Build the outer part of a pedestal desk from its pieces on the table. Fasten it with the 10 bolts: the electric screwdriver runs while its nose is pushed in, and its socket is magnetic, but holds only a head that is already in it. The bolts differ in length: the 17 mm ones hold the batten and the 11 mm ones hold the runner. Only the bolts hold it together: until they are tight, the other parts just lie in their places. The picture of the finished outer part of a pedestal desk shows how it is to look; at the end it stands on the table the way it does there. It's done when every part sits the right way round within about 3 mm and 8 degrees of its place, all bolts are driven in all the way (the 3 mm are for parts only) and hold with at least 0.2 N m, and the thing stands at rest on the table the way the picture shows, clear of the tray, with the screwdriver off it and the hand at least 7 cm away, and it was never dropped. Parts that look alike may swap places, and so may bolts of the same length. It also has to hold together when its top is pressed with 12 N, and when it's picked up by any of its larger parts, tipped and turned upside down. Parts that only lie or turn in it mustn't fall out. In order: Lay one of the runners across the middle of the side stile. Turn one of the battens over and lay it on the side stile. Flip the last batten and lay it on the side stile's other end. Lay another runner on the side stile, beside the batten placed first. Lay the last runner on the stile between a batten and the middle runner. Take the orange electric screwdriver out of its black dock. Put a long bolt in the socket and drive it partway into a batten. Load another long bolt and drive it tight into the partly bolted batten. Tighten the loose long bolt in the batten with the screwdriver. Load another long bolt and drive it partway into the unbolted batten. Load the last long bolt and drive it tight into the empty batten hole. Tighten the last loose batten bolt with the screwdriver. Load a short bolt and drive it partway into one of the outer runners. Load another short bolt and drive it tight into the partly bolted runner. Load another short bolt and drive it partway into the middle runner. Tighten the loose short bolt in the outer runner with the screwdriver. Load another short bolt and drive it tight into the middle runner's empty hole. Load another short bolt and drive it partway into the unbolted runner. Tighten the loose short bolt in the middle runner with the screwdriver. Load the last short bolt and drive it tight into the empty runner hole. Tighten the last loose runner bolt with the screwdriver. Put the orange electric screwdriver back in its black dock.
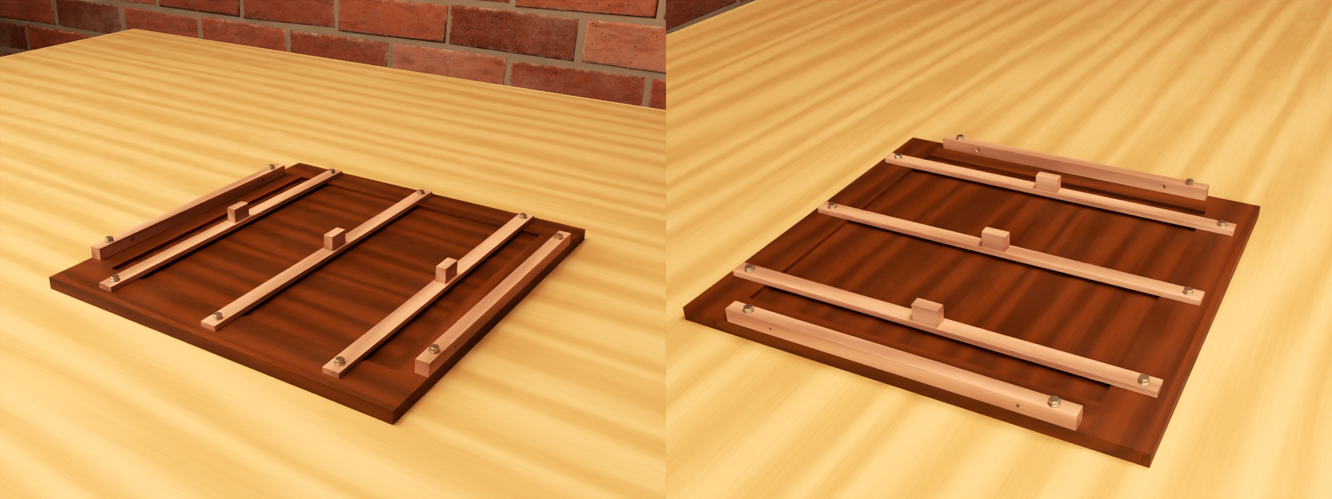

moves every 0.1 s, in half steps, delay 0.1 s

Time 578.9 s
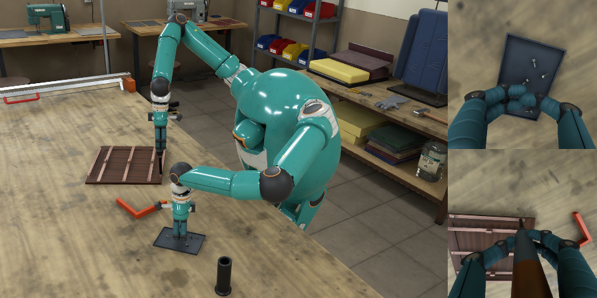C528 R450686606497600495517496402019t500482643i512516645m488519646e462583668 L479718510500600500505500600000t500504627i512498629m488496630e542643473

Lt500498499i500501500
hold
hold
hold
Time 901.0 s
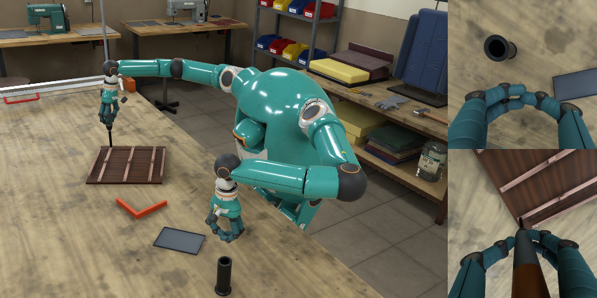C528 R387687663490599498464494407018t500482643i512515645m488520646e459636697 L511693480500600500414500551000t500505629i512497630m488496630e583631461

hold
hold
hold
hold
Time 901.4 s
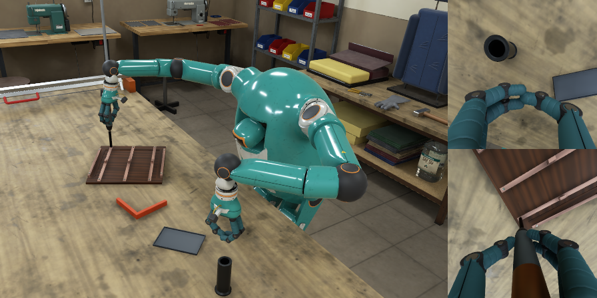C528 R387687663490599498464494407018t500482643i512515645m488520646e459636697 L511693480500600500414500551000t500505629i512497630m488496630e583631461

hold
hold
hold
hold
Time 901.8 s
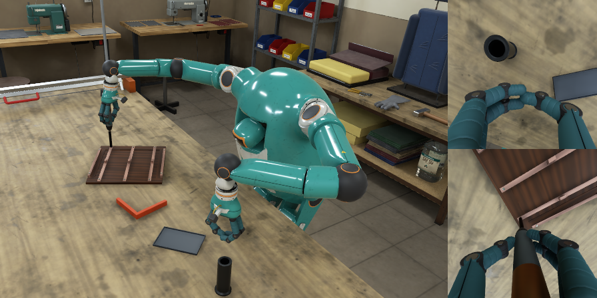C528 R387687663490599498464494407018t500482643i512515645m488520646e459636697 L511693480500600500414500551000t500505629i512497630m488496630e583631461

hold
hold
R498532500t500525488i500482492m500479492
Rt500512496i500492497m500490497
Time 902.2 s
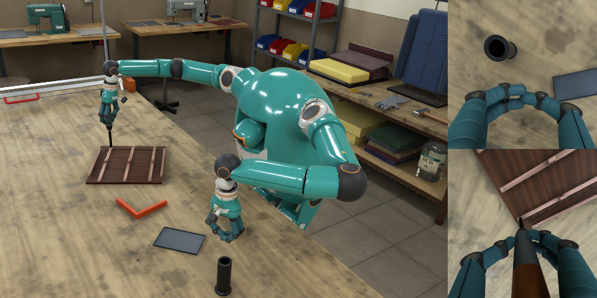C528 R387687663489599498464494407019t500482643i512515645m488520646e459636697 L511693480500600500414500551000t500505629i512497630m488496630e583631461

Rt500499500i500500501m500500501
Rt500498500i500502500m500502500
R500532502t500498500i500503500m500503500
Rt500498500i500503500
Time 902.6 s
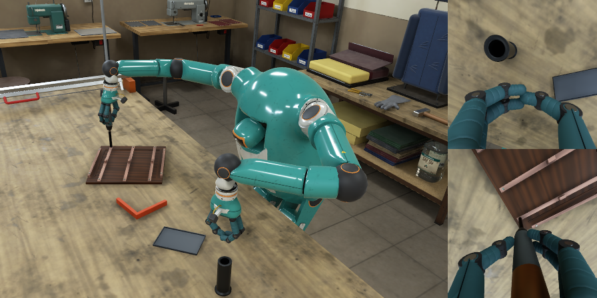C528 R387688663489599498464494407024t500478643i512517645m488522646e459636697 L511693480500600500414500551000t500505629i512497630m488496630e583631461

Rt500499500m500502500
hold
hold
R499530502m500501500
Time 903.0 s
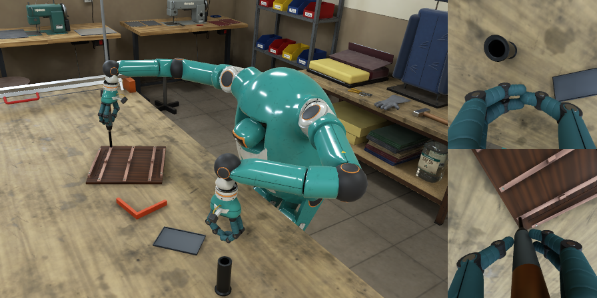C528 R387688663489599498464494407026t500477643i512518645m488523646e460636697 L511693480500600500414500551000t500505629i512497630m488496630e583631461

R495530503
R493530506
R495530505
R495530505
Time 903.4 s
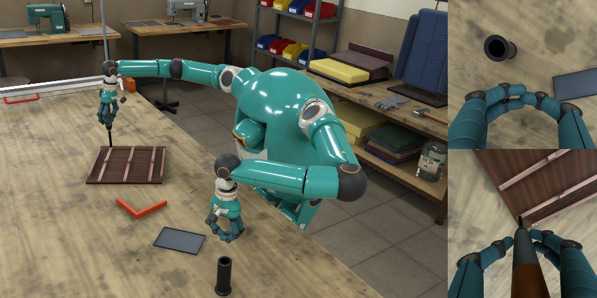C528 R386688663489599498464494407027t500477643i512519645m488524646e459637696 L511693480500600500414500551000t500505629i512497630m488496630e583631461

hold
hold
R499530502i500499500
hold
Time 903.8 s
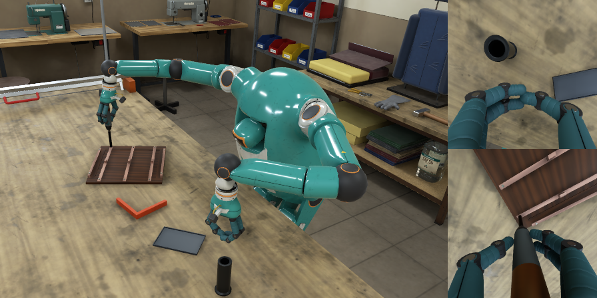C528 R385688663489599498464494407027t500477643i512519645m488524646e459637696 L511693480500600500414500551000t500505629i512497630m488496630e583631461

hold
hold
hold
Ri500498500
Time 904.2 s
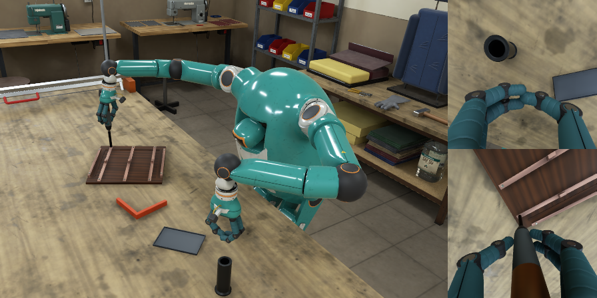C528 R385688663489599498464494407027t500477643i512519645m488524646e458637696 L511693480500600500414500551000t500505629i512497630m488496630e583631461

hold
hold
Ri500498499m500499500
hold
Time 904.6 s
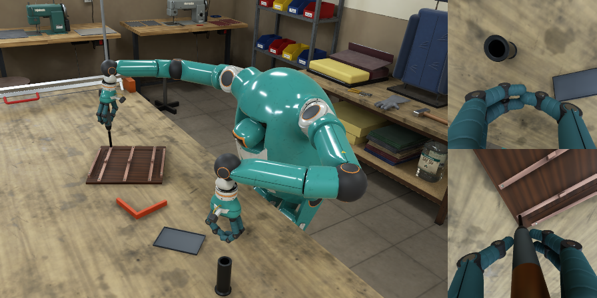C528 R385688663489599498464494407027t500477643i512519645m488524646e458637696 L511693480500600500414500551000t500505629i512497630m488496630e583631461

hold
hold
hold
hold
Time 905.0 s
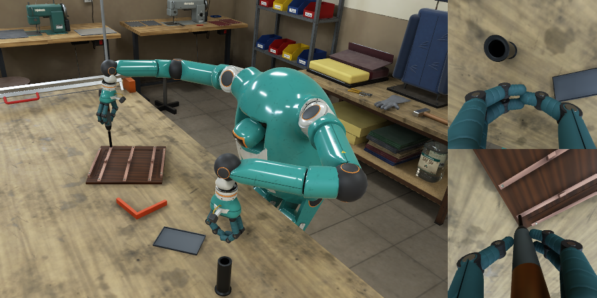C528 R385688663489599498464494407027t500477643i512519645m488523646e458637696 L511693480500600500414500551000t500505629i512497630m488496630e583631461

Ri500497499
Rm500501500
hold
hold
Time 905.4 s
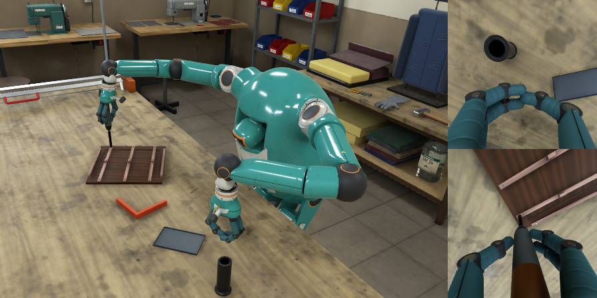C528 R385688663489599498464494407027t500477643i512519645m488524646e458637696 L511693480500600500414500551000t500505629i512497630m488496630e583631461

R503530503t500497502i500502501m500502500
Rt500501501i500499501m500498500
Rt500509498i500493499m500491498
Rt500518494i500487496m500485496
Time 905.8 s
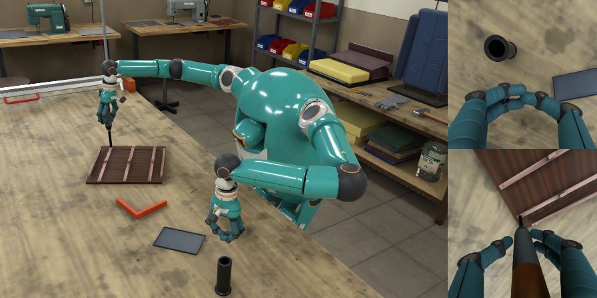C528 R385688663489599498464494407028t500477645i512520646m488524646e459637696 L511693480500600500414500551000t500505629i512497630m488496630e583631461

R496504501500500500500
Rt500517494i500486496m500488497
Ri500485495m500487496
hold
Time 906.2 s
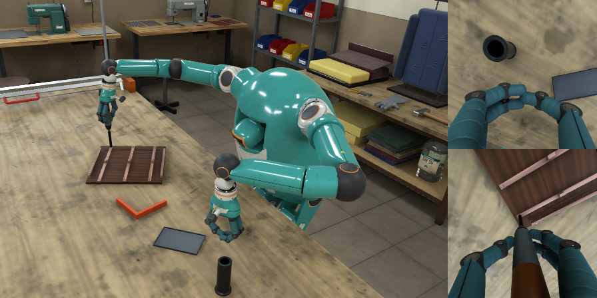C528 R385687663489599498464494407021t500480644i512518646m488519645e459636696 L511693480500600500414500551000t500505629i512497630m488496630e583631461

hold
R498506500t500514495i500488496m500490497
Rt500511496i500491497m500493498
Rt500520491i500483494m500485495
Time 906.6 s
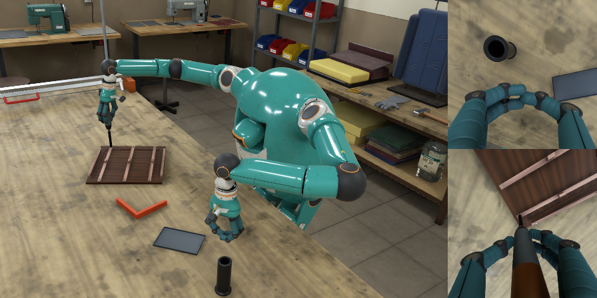C528 R385687663489599497464494407021t500480644i512518646m488519646e459636696 L511693480500600500414500551000t500505629i512497630m488496630e583631461

Rt500529485i500476490m500478491
Rt500530484i500476489m500477490
Rt500530484i500475489m500477490
hold
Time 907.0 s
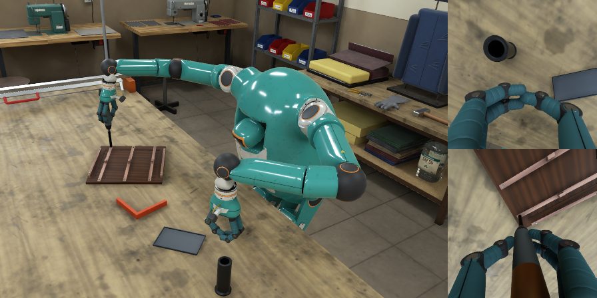C528 R385687663489599497464494407020t500481644i512517646m488518645e459636696 L511693480500600500414500551000t500505629i512497630m488496630e583631461

hold
hold
hold
hold
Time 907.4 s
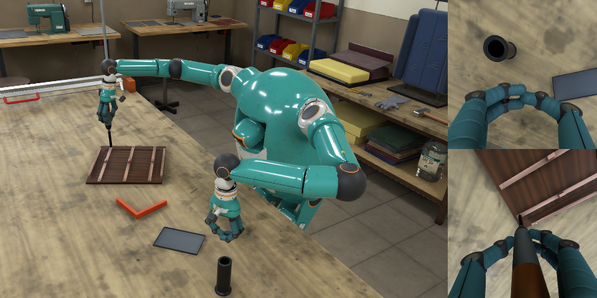C528 R385687663489599497464494407020t500481644i512517646m488518645e459636696 L511693480500600500414500551000t500505629i512497630m488496630e583631461

hold
hold
hold
hold
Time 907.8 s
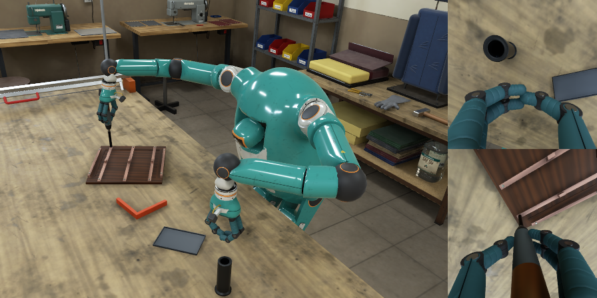C528 R385687663489599497464494407020t500481644i512517646m488518645e459636696 L511693480500600500414500551000t500505629i512497630m488496630e583631461

hold
hold
hold
hold
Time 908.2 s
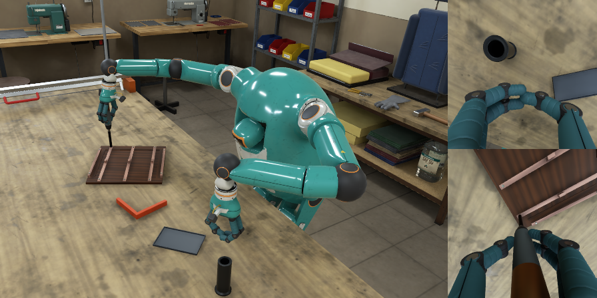C528 R385687663489599497464494407020t500481644i512517646m488518645e459636696 L511693480500600500414500551000t500505629i512497630m488496630e583631461

hold
hold
hold
hold
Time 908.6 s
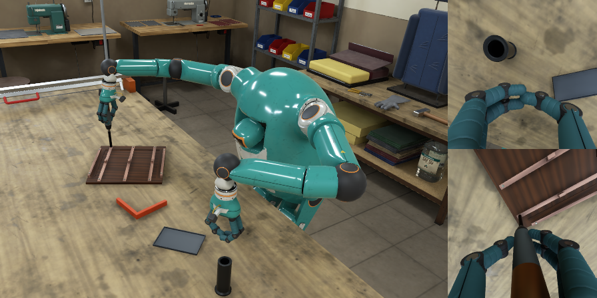C528 R385687663489599497464494407020t500481644i512517646m488518645e459636696 L511693480500600500414500551000t500505629i512497630m488496630e583631461

hold
hold
hold
R498506500
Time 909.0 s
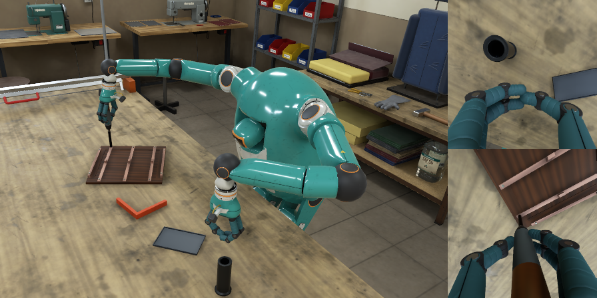C528 R385687663489599497465494407020t500480644i512517646m488518645e459636696 L511693480500600500414500551000t500505629i512497630m488496630e583631461

R498502500
R499502513492502500500
R500502527480502501500
R501506537474500502500
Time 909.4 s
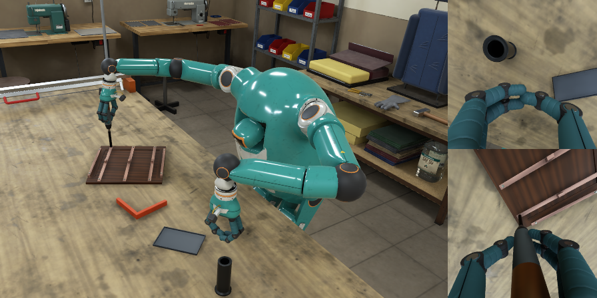C528 R385686665490599493464490407020t500480644i512517646m488518645e459636697 L511693480500600500414500551000t500505629i512497630m488496630e583631461

R501508539470500503500
R502510541468500502500
R502514541468500502500
R501514537471500501500
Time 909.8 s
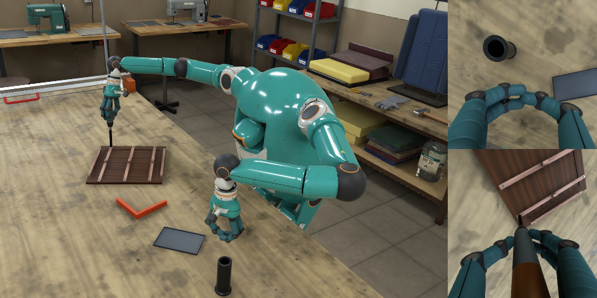C528 R386688673488595470465468412020t500480644i512517646m488518645e465637703 L511693480500600500414500551000t500505629i512497630m488496630e583631461

R501512529478500501500
R503504520488502501500
R503492512
R501480506
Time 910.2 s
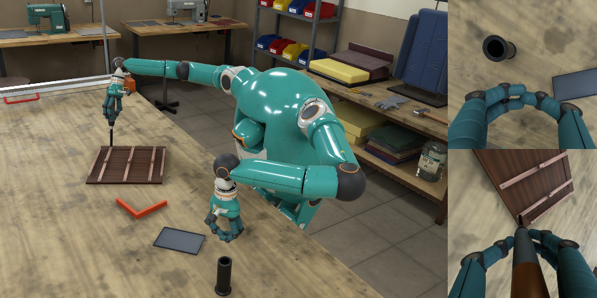C528 R386689678487590457464456418020t500480644i512517646m488518646e468641705 L511693480500600500414500551000t500505629i512497630m488496630e583631461

R500474500
R499472480504496501500
R499470453506492500500
R503476423511490501500
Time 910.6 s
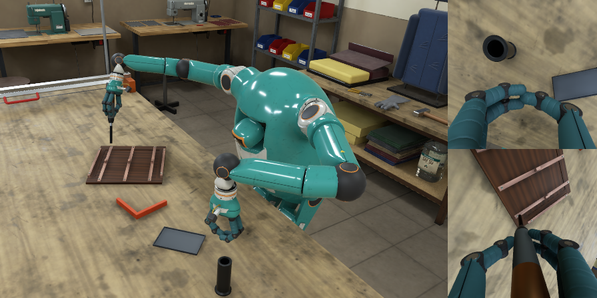C528 R386683673488591459467458416020t500480644i512517646m488518646e467638704 L511693480500600500414500551000t500505629i512497630m488496630e583631461

R508486399515486500500
R507490389515484502500
R505492387515484502500
R503496390515484502500m500477490
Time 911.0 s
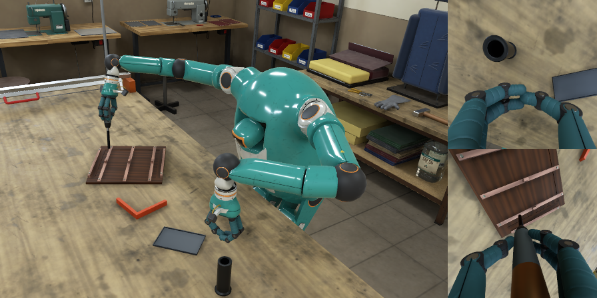C528 R387681653491594468476467409020t500480644i512517646m488518646e463637700 L511693480500600500414500551000t500505629i512497630m488496630e583631461

R505494387516484504500
R507494387516484504500
R505492387516484504500
R505492387514484505500
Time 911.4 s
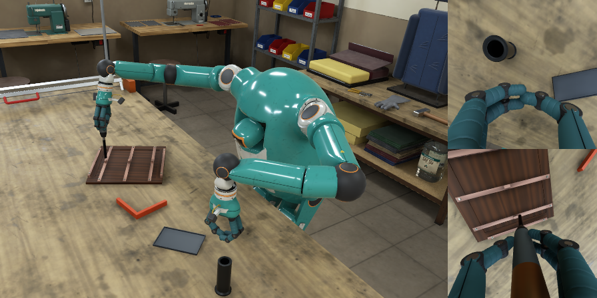C528 R388680629491597479488478403020t500480644i512517646m488518646e453640688 L511693480500600500414500551000t500505629i512497630m488496630e583631461

R506492385514486505500
R505494389514486507500
R501496397514486507500
R500498418512488505500
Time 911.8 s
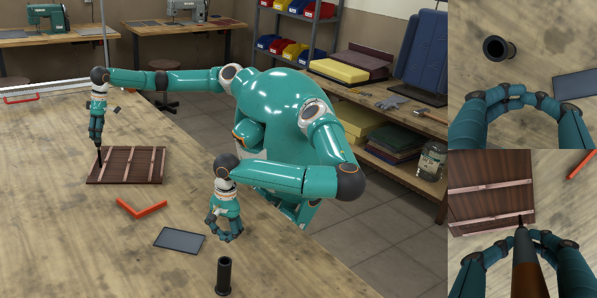C528 R389679605489599489500489401020t500481644i512517646m488518646e444642668 L511693480500600500414500551000t500505629i512497630m488496630e583631461

R502498442507492504500
R500498469502496501500
R501498487500498500500
hold
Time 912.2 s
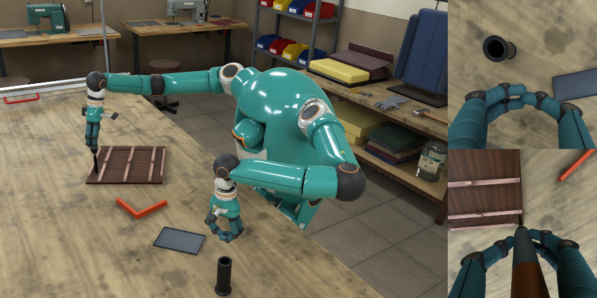C528 R389679594487599493505494400020t500481644i512517646m488518646e440642655 L511693480500600500414500551000t500505629i512497630m488496630e583631461

R500500500
hold
hold
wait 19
R507506502
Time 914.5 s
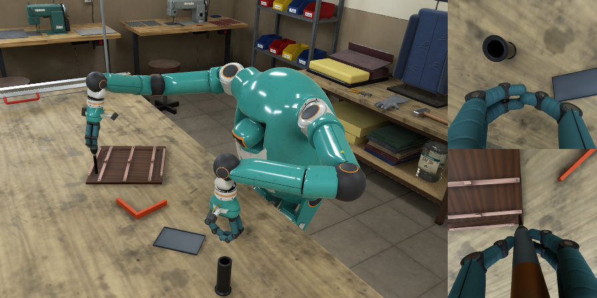C528 R389679594487599493505494400020t500481644i512517646m488518646e440642655 L511693480500600500414500551000t500505629i512497630m488496630e583631461

R511514503
R509518504
R505516503t500530485
R500510502m500476489
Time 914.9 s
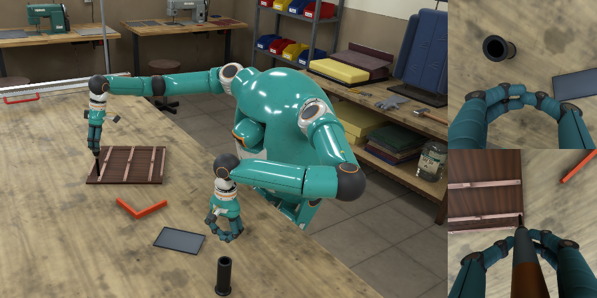C528 R391682594487599493506494400020t500481644i512517646m488518646e441644656 L511693480500600500414500551000t500505629i512497630m488496630e583631461

hold
hold
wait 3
R500502498
R501508498
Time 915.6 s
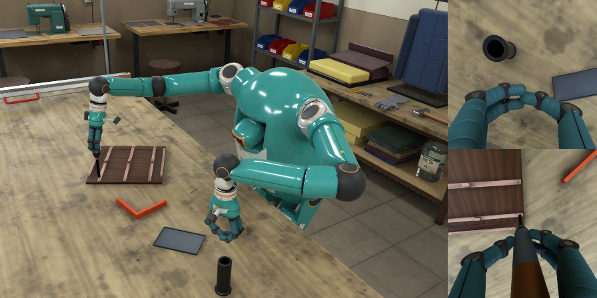C528 R391684594487599493505494400019t500481644i512517646m488518646e441645657 L511693480500600500414500551000t500505629i512497630m488496630e583631461

R502512500
R500512500
R500512500
R500516498
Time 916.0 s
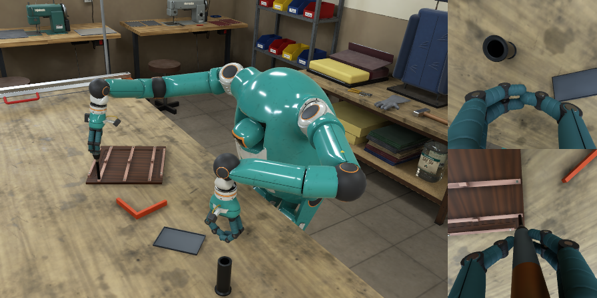C528 R391686594487599493506494400019t500481644i512517646m488518646e442646657 L511693480500600500414500551000t500505629i512497630m488496630e583631461

R500516498t500529485
R502520500
R502520501
R501524504
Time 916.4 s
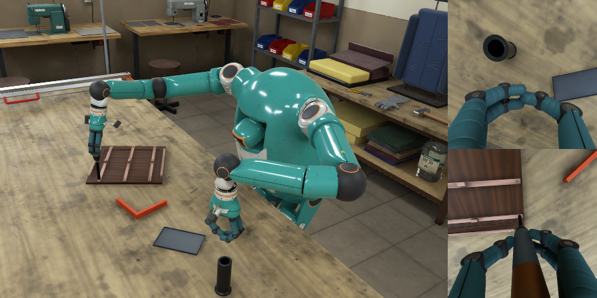C528 R391687594487599493506494400019t500481644i512517646m488518645e442647657 L511693480500600500414500551000t500505629i512497630m488496630e583631461

R499526504
R499528502m500477490
hold
R498530500
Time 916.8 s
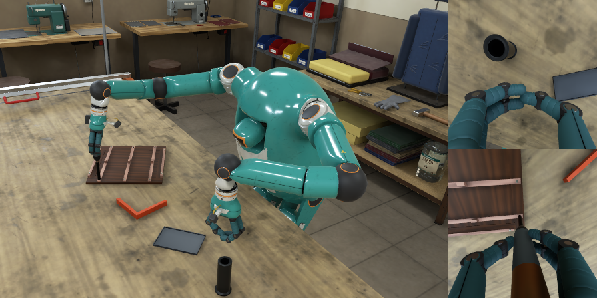C528 R391687594487599493506493400019t500481644i512517646m488518645e442647657 L511693480500600500414500551000t500505629i512497630m488496630e583631461

hold
hold
hold
R500528500
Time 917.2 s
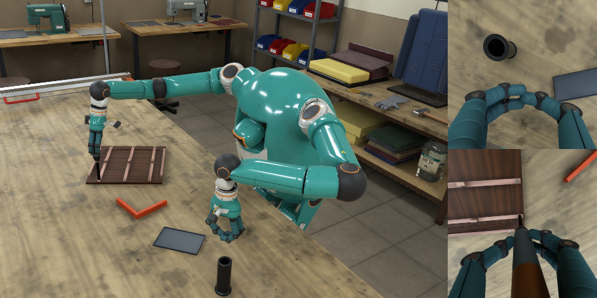C528 R391687594487599493506494400019t500481644i512517646m488518645e442647656 L511693480500600500414500551000t500505629i512497630m488496630e583631461

hold
Re506524499
R500530502
hold
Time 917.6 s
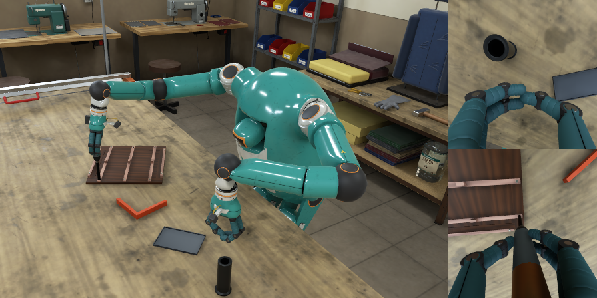C528 R391687594487599493506493400019t500480644i512517646m488518645e442648656 L511693480500600500414500551000t500505629i512497630m488496630e583631461

hold
hold
hold
hold
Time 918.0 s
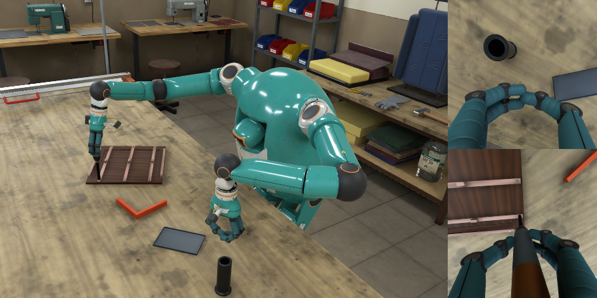C528 R391687594487599493506494400019t500481644i512517646m488518645e442648656 L511693480500600500414500551000t500505629i512497630m488496630e583631461

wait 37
R500524500
R500508500
R497498505497500497500
R492498516488500493500
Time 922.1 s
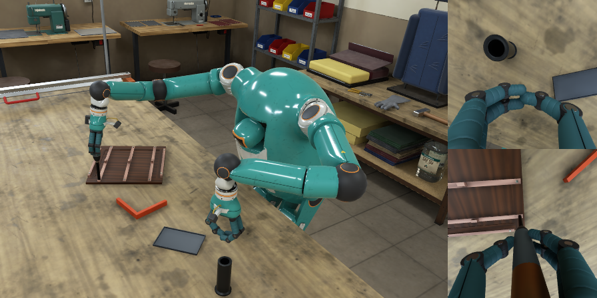C528 R391687594487599493505494400019t500481644i512517646m488518645e442648656 L511693480500600500414500551000t500505629i512497630m488496630e583631461

R486504528478500487500
R480506534473500484500
R478508534473500482500
R477512533473500482500
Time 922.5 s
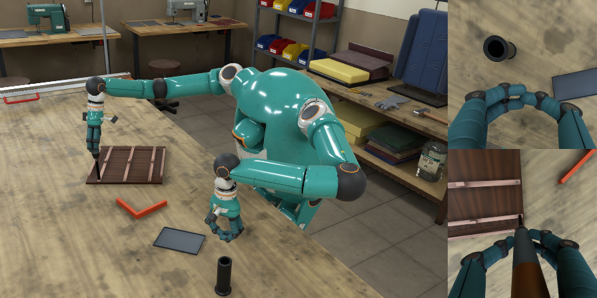C528 R388687599495598480505480402020t500481644i512517646m488518646e443649661 L511693480500600500414500551000t500505629i512497630m488496630e583631461

R479514530475500484500
R482514527480500486500
R488510519485500491500
R493500514493500496500
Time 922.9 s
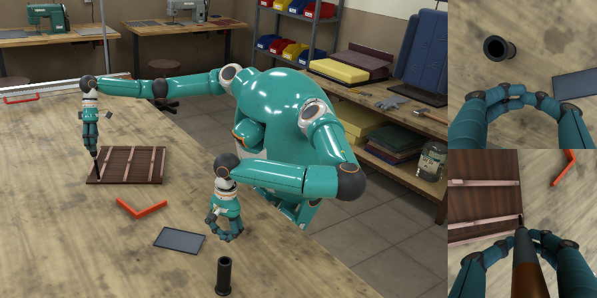C528 R384689605508592461501461408020t500481644i512517646m488518646e444650663 L511693480500600500414500551000t500505629i512497630m488496630e583631461

R498490509502500500500
R499480504516500504500
R500472498531500507500
R500464494545500507500
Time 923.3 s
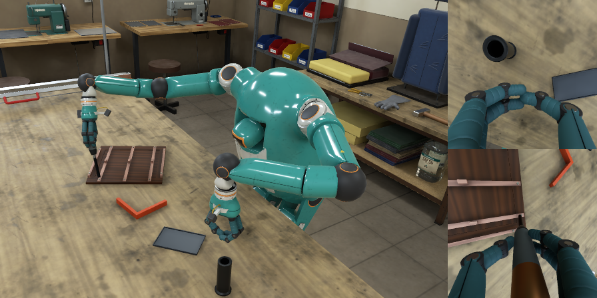C528 R383687607508593463501463407020t500481644i512517646m488518646e443648663 L511693480500600500414500551000t500505629i512497630m488496630e583631461

R500460492549500508500
R499464496541500508500
R500476500526500506500
R500490500513500503500
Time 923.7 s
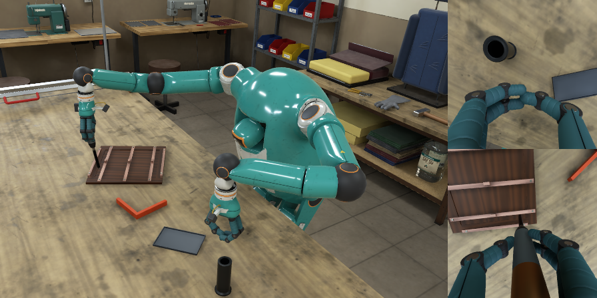C528 R383678607501600497502497400019t500481644i512517646m488518646e440639652 L511693480500600500414500551000t500505629i512497630m488496630e583631461

hold
hold
hold
hold
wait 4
